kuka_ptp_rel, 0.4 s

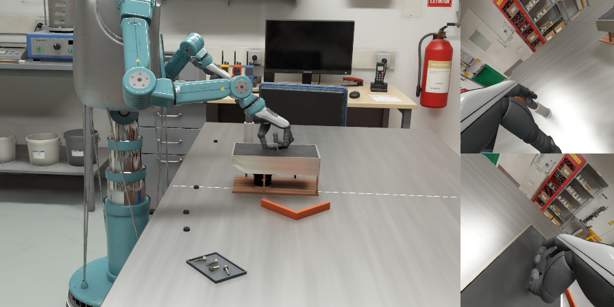R joints -4 42 7 101 31 -57 20, 436 -463 869, 5 0 -100, 97 -24 5, 3, tips 18 33 106, 24 58 108, 6 44 65. L joints 17 -1 -56 120 -22 -106 47, 346 -15 942, 0 0 -100, -100 0 0, 96, tips 15 12 123, 21 -106 124, 4 -106 125. Torso joints 380. Base. Camera -12 -2102 1323, 18 95 -26, 98 -18 2

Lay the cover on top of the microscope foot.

R: PTP_REL {A1 -0.87, A2 -0.08, A3 0.41, A4 0.87, A5 -0.22, A6 -0.09, A7 0.31}
R: GRIP(1.0)
R: SET_thumb({thumb_x 0.3, thumb_y 1.4, thumb_z 0.2})
R: SET_index({index_x -3.5, index_y 0.0, index_z 0.0})
R: SET_middle({middle_x 0.0, middle_y -0.2, middle_z 4.6})
L: PTP_REL {A1 -0.04, A2 0.05, A3 -0.02, A4 0.11, A5 -0.02, A6 -0.02, A7 0.00}
